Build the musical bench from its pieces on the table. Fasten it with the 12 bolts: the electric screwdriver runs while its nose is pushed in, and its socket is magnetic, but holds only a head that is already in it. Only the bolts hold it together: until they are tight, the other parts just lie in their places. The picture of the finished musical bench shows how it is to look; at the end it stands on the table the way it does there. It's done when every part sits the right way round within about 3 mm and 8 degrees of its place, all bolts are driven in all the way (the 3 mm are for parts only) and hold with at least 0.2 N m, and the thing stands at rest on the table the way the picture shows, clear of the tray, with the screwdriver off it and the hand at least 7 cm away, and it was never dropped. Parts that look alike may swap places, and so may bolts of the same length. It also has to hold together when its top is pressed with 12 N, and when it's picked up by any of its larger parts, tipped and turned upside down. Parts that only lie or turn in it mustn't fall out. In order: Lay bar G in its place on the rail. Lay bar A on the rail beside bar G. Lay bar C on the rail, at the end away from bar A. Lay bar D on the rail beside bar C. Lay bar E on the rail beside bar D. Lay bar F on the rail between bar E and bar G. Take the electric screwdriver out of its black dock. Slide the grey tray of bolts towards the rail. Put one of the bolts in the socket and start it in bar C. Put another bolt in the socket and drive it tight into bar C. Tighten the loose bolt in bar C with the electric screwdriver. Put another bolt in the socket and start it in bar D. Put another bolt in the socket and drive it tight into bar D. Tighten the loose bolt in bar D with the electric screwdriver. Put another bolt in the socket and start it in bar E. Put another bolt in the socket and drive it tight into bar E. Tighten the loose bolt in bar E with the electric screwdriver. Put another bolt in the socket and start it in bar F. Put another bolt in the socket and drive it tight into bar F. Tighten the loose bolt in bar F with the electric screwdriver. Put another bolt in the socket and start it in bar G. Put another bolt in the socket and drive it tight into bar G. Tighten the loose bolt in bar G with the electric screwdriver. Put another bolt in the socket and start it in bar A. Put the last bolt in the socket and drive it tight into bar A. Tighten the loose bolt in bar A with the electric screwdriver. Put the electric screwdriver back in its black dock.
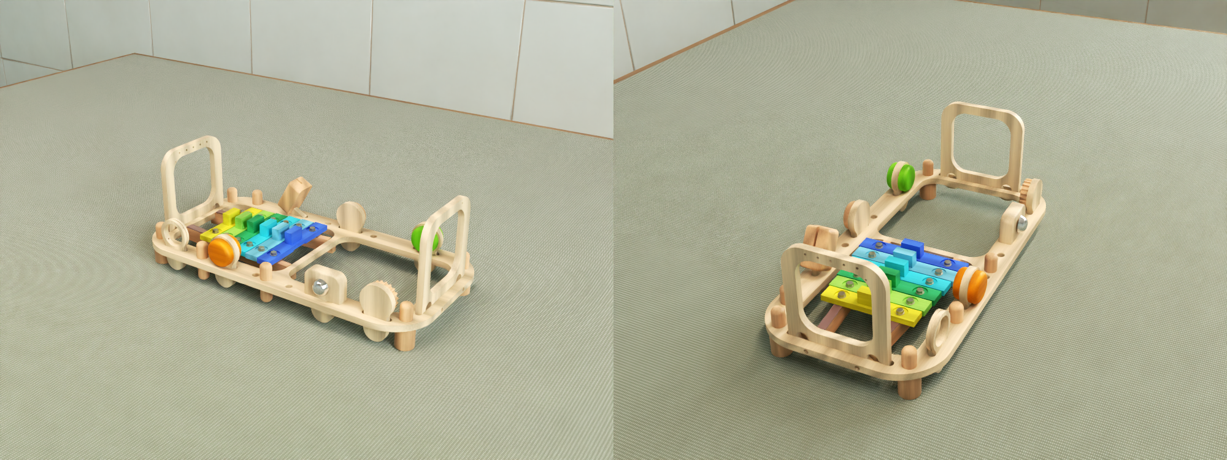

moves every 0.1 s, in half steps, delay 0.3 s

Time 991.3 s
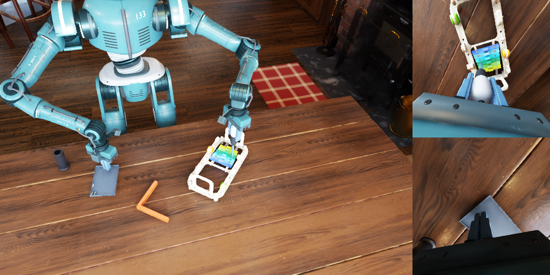C546 R402769455502600503591500458002e335687471 L530736468499600500445500584034e545683542

hold
L500512502
hold
L500512502
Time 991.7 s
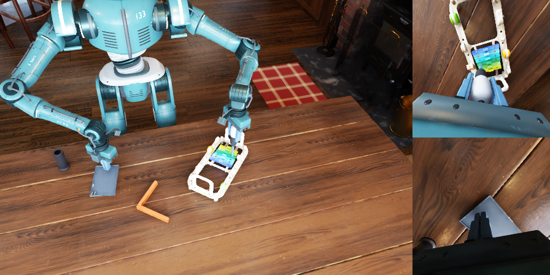C546 R402769455502600503591500458002e335687471 L530737467499600500445500583034e545683542

L500512502
hold
L500512502
L500514502
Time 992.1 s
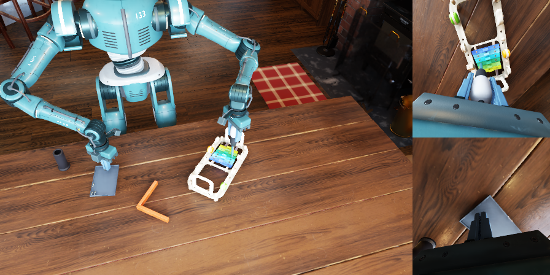C546 R402769455502600503591500458002e335687471 L530737468499600500445500583034e545683542

hold
hold
hold
hold
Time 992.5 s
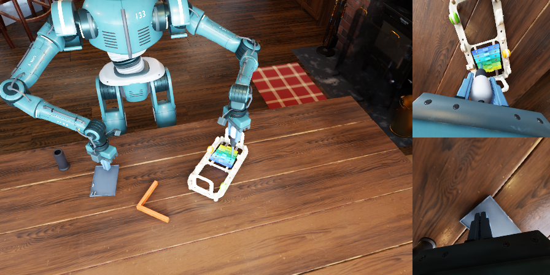C546 R402769455502600503591500458002e335687471 L530737468499600500445500583034e545683542

hold
L500512502
L500514502
hold
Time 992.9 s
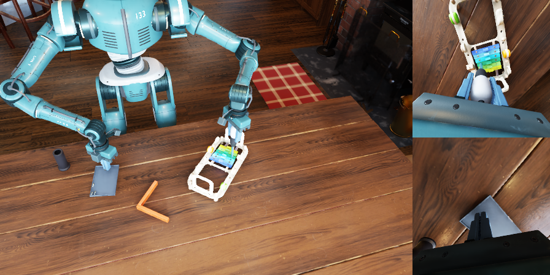C546 R402769455502600503591500458002e335687471 L530737468499600500445500583034e545683542

hold
hold
hold
hold
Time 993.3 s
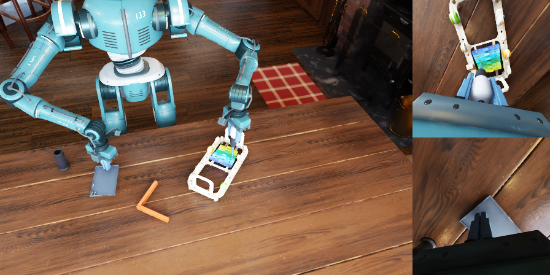C546 R402769455502600503591500458002e335687471 L530737468499600499444500583034e545683542

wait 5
Le482542501
hold
hold
L500512502
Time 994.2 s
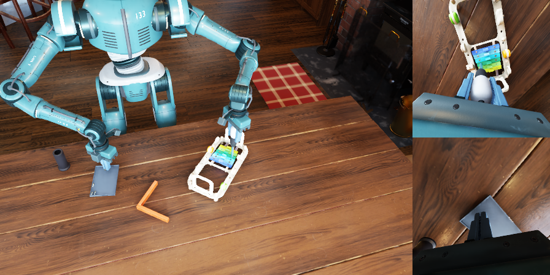C546 R402769455502600503591500458002e335687471 L530737468499600500445500583034e545683542

hold
hold
hold
hold
